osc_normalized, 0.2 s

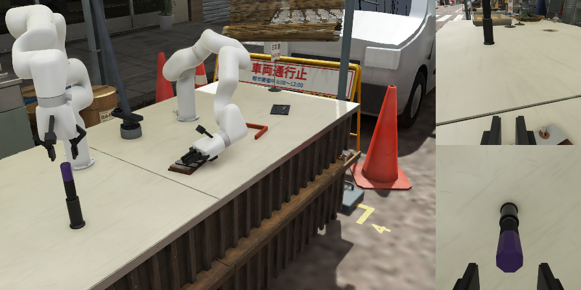R 435 -587 257, 0 0 -100, -68 -73 0, 54. L 480 -109 56, -26 -94 -21, -97 26 1, 13. Camera 1491 -1143 757, -58 70 -41, 78 63 -3

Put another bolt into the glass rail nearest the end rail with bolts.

[0.000, 0.000, 0.000, 0.000, 0.000, 0.000, -0.20, -0.009, 0.118, 0.066, 0.075, 0.028, 0.001, 0.70]
